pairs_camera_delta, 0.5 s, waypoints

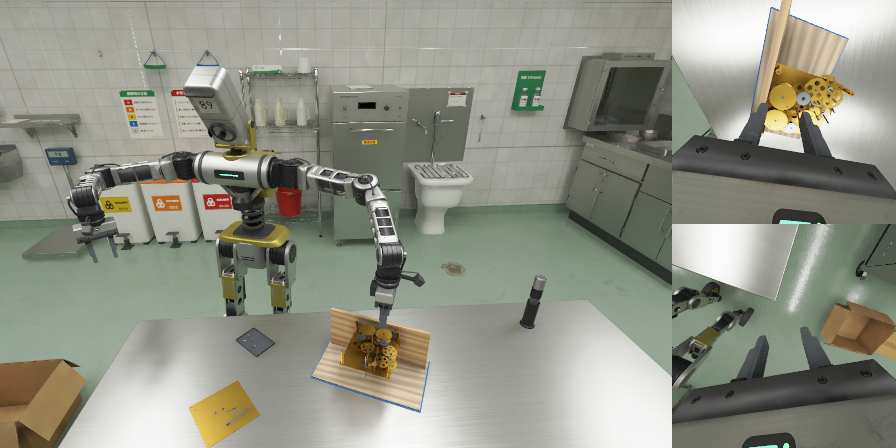R -752 104 1157, 0 90 44, -81 27 -53, 45. L 140 269 1024, -1 90 43, -29 41 -86, 45. Base. Camera 1650, 0 -90 -44

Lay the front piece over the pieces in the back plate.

R: position x=+0 y=+0 z=+0 rotation rx=+0.0 ry=-0.1 rz=-0.1 | L: position x=+0 y=-10 z=-4 rotation rx=+0.5 ry=+0.0 rz=+0.9 | base forward=+0 left=+0 turn_left=+0.0
